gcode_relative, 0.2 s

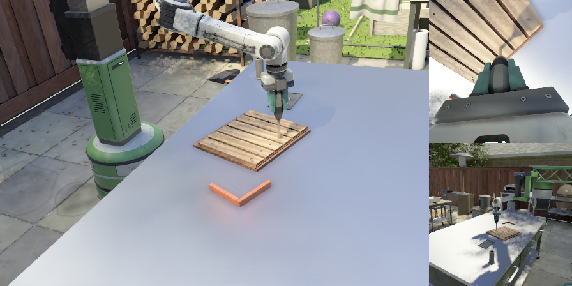R 859 -248 901, 0 0 -100, 78 62 0, 31. Base. Camera 1340 -1515 1559, -44 75 -50, 89 45 -10

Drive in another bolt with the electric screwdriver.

G91 G1 X-0.5 Y0.0 Z3.2 A0.0 B0.0 C0.0 S0.4
